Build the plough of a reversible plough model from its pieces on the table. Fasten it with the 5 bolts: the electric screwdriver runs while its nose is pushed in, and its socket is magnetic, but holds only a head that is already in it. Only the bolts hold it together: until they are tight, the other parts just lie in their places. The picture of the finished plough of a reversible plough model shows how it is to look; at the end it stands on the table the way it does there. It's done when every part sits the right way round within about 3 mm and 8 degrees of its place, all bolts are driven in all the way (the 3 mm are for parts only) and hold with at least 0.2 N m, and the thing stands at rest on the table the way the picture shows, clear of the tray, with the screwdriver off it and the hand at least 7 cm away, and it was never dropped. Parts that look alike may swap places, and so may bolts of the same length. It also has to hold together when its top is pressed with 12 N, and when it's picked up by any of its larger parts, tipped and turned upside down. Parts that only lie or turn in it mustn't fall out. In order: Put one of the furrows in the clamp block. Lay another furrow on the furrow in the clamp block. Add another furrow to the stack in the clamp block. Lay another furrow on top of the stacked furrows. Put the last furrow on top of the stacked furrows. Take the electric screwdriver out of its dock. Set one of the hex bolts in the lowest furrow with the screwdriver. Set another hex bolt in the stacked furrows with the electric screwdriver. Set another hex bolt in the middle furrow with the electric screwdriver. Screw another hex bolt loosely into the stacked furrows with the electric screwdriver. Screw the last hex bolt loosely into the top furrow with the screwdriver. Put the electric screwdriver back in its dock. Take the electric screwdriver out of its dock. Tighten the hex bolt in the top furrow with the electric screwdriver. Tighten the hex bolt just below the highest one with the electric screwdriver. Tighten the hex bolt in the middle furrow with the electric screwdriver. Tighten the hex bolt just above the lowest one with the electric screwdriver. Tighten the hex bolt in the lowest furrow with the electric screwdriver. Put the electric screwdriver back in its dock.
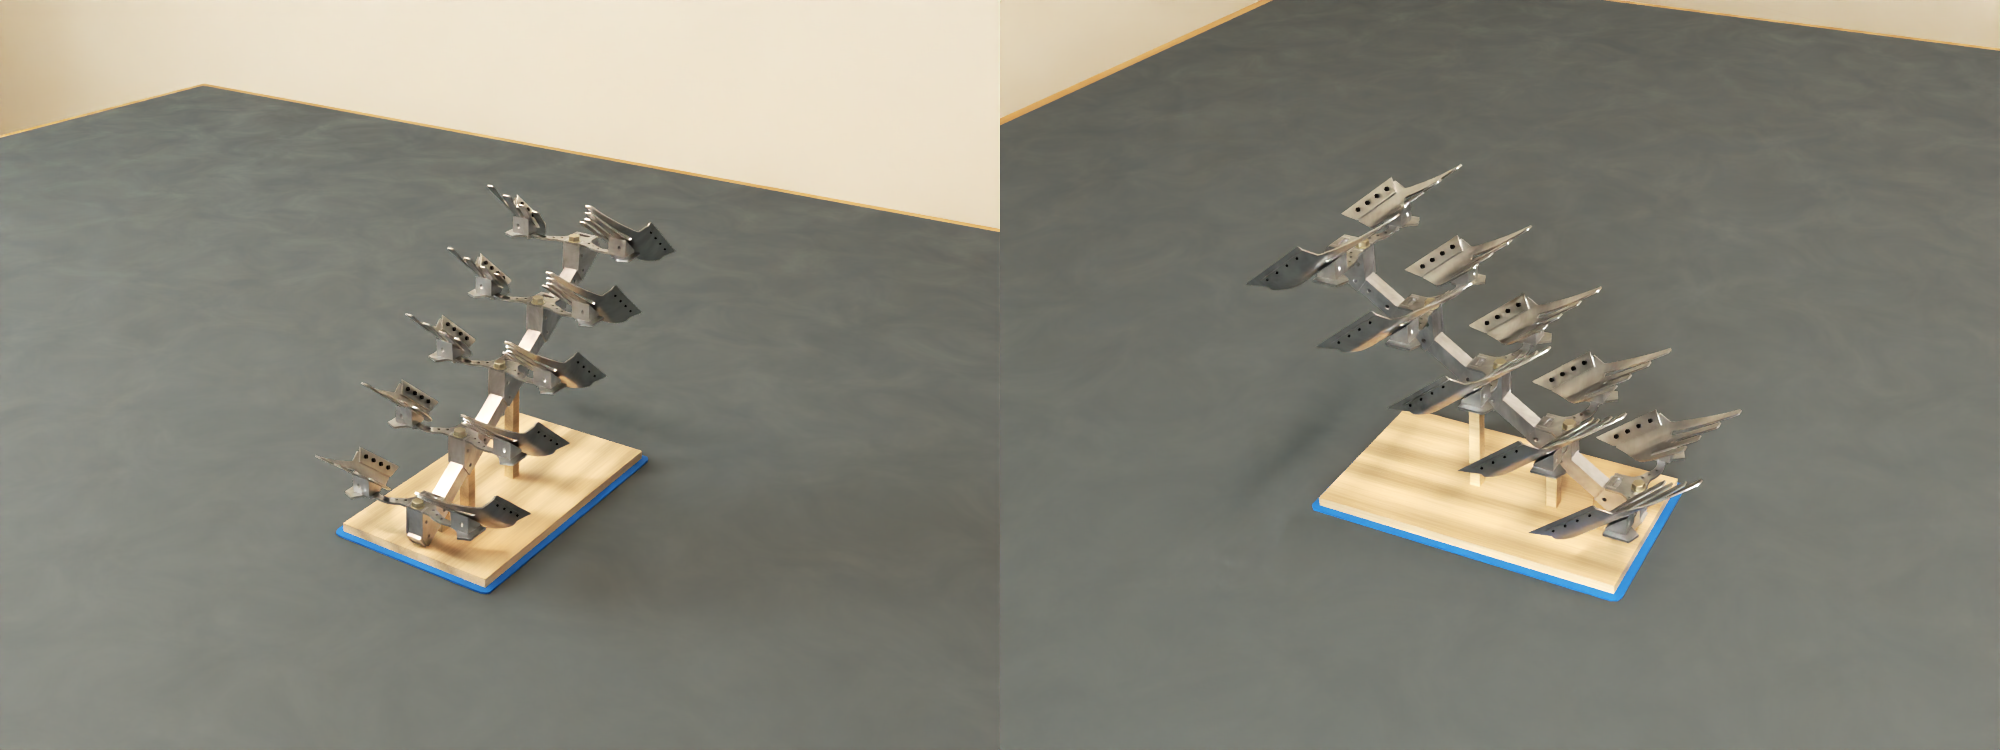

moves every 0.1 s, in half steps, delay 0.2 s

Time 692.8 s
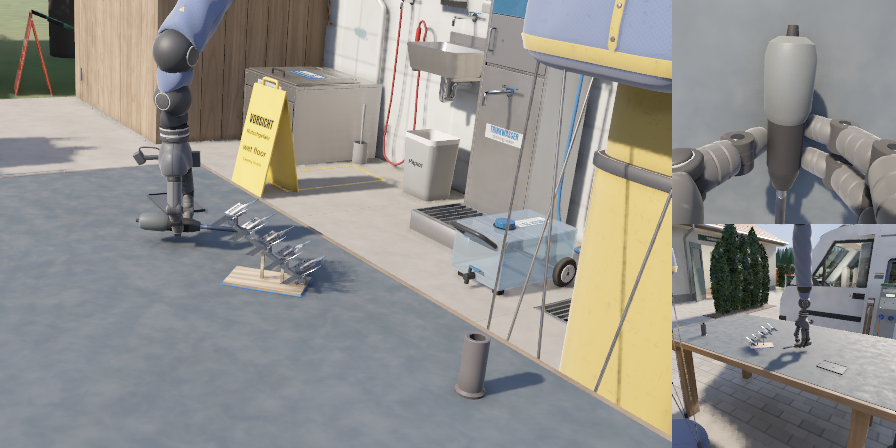C519 R434654681507600502495499600025t500477677i515524678m485524677e474479729

hold
hold
hold
hold
hold
hold
Rt500521491
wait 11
R503484501
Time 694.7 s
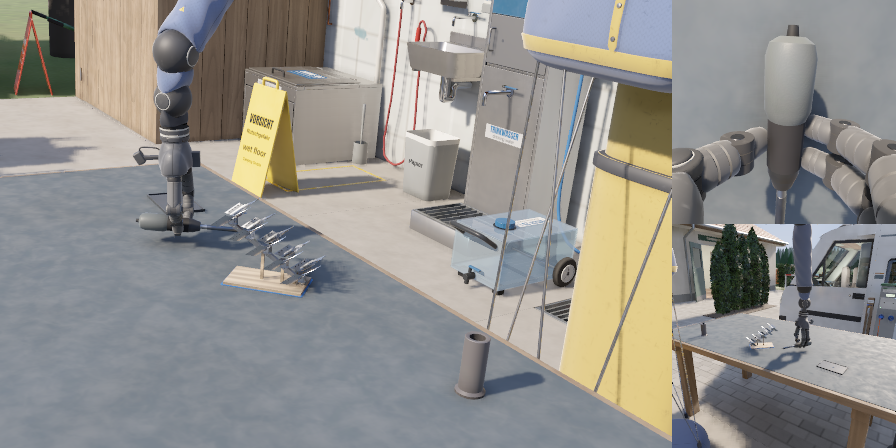C519 R434654681507600502495499600025t500477677i515524678m485524677e474479729

R502468499e508504521
R502444499500502500500e517506548
R505422504500504500500e526506566
R506406513500516500500e533506578
R508404528502536499500e535500577
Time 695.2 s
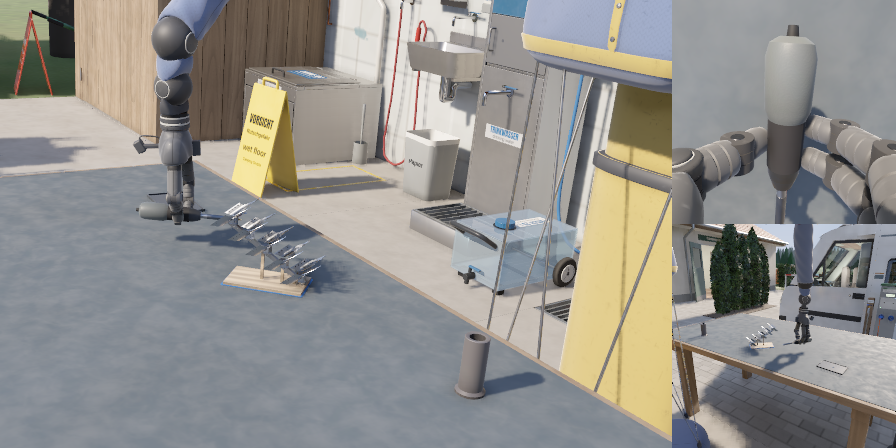C519 R434643681506600501497499600025t500477677i515524678m485524677e478478740

R512426539503552498500
R520458544503562498500
R531480547503566498500
R539488544503568498500
R548490541505568497500
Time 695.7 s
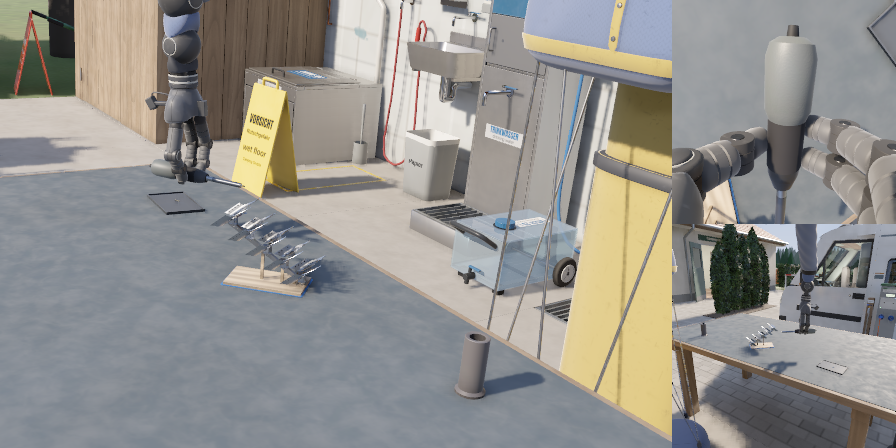C519 R438627691507600500544497590025t500477677i515524678m485524677e488477760

R556488534505568497500
R562488526503568498500e529498541
R567486518504566500500
R572486510505566497500
R575486504505568497500
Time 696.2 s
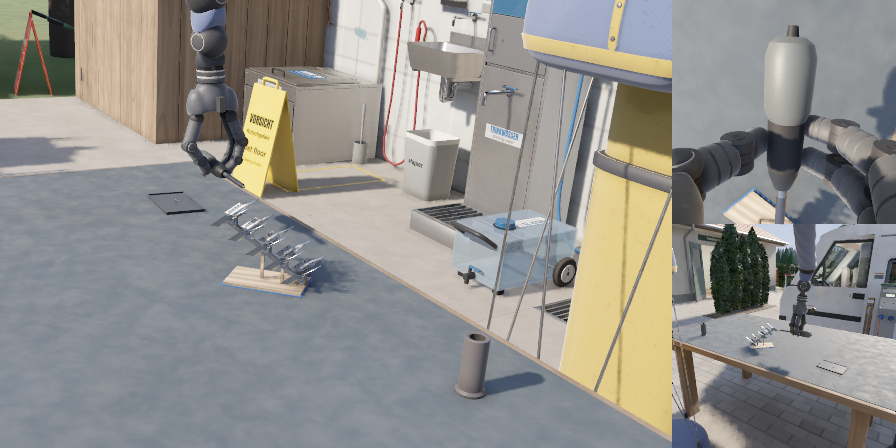C519 R455625700508600499592493539025t500477677i515524678m485524677e498477774

R576486494505568497500
R578486486504568495500
R579486476504568495500
R578484467507568496500
R576484456506566494500e493500492
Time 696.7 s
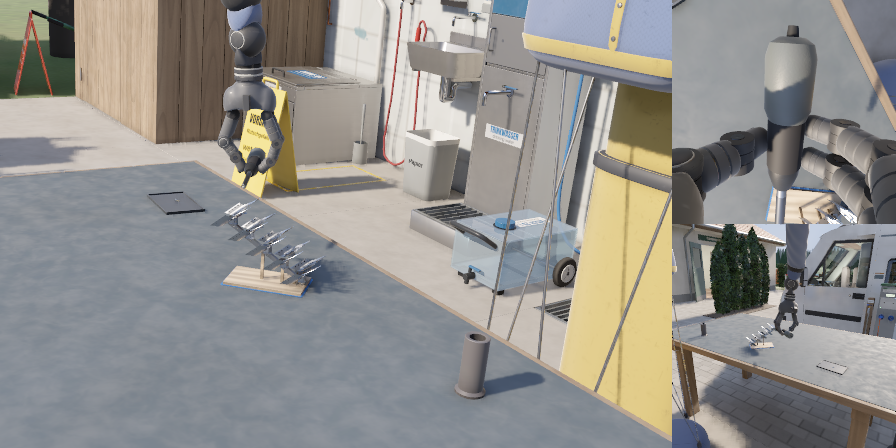C519 R476623697509600497596490474025t500477677i515524678m485524677e505478782

R571484448504566495500
R564482440505568497500
R562484437506568494500
R554484427506568494500
R547484420506568494500e460510449
